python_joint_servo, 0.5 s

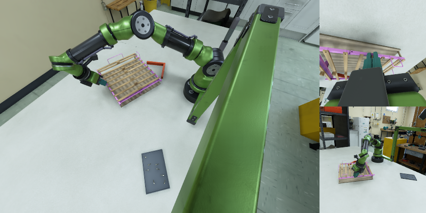R joints -21 62 34 54 -84 106 -77, 484 250 67, 7 -40 -91, 99 11 3, 6. Camera 12 444 528, 23 -41 -88, -87 -49 0
arm.servo_j([-0.367, 1.087, 0.599, 0.934, -1.457, 1.852, -1.347])
arm.gripper.move(0.006)

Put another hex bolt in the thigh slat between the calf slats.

arm.gripper.move(0.021)
